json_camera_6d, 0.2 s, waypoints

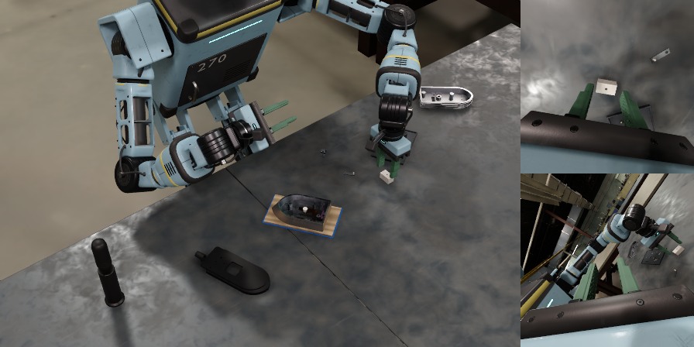R 65 -151 1757, 82 -42 40, 44 90 5, 32. L 349 -16 1972, 4 73 68, -53 -56 63, 45. Base. Camera 2164, -4 -72 -69
{"right": {"position": [0.065, -0.151, 1.757], "rotation": [0.379, -0.130, -0.916, 0.438, 0.898, 0.054], "gripper": 0.032}, "left": {"position": [0.349, -0.016, 1.972], "rotation": [-0.844, 0.390, -0.368, -0.535, -0.563, 0.630], "gripper": 0.045}, "base": [0.000, 0.000, 0.000]}

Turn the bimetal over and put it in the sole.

{"right": {"position": [0.065, -0.151, 1.757], "rotation": [0.379, -0.129, -0.916, 0.437, 0.898, 0.054], "gripper": 0.032}, "left": {"position": [0.340, -0.024, 1.967], "rotation": [-0.927, 0.280, -0.247, -0.372, -0.626, 0.686], "gripper": 0.045}, "base": [0.000, 0.000, 0.000]}
